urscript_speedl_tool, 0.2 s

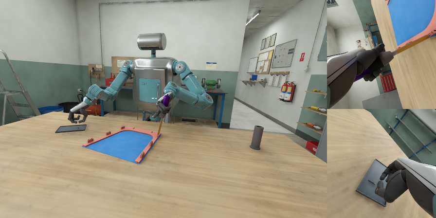R -502 321 849, 1 100 -9, -96 -1 -26, 0, tips 18 37 106, 19 58 108, 7 43 74. L 39 199 697, 43 53 -74, 83 9 55, 0, tips 65 -96 79, 21 -30 76, 5 -27 63. Base. Camera 353, 1 24 97, 100 -4 0

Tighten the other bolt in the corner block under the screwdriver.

speedl(in_tool([0.000, 0.000, 0.000, 0.00, 0.00, 0.00]), a=5) # right
rq_move(255) # right
set_thumb([0.000, 0.000, 0.000]) # right
set_index([0.000, 0.000, 0.000]) # right
set_middle([0.000, 0.000, 0.000]) # right
speedl(in_tool([0.000, 0.000, 0.000, 0.02, 0.00, 0.01]), a=5) # left
rq_move(254) # left
set_thumb([0.000, 0.000, 0.000]) # left
set_index([0.000, 0.000, 0.000]) # left
set_middle([0.000, 0.000, 0.000]) # left
set_base([0.000, 0.000, 0.00])
